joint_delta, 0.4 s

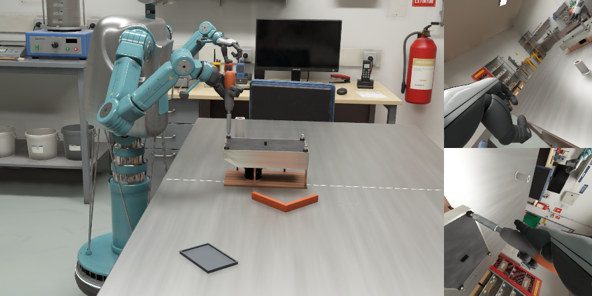R joints 1 45 43 124 80 -71 -96, 472 -448 1007, 85 -29 -44, 27 96 -11, 0, tips 64 97 79, 21 32 73, 6 32 71. L joints 0 47 52 119 97 -85 -29, 401 420 1012, 35 -24 -91, -74 52 -42, 15, tips 17 -25 106, 17 -68 108, 7 -44 74. Torso joints 241. Base. Camera 518 -2195 1323, -6 96 -26, 100 7 2

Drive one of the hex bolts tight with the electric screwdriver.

R497498506500504497496500t499500500i501500492m499504490 L500500500500500500500501t500500500i500501500m500500499 B500500500
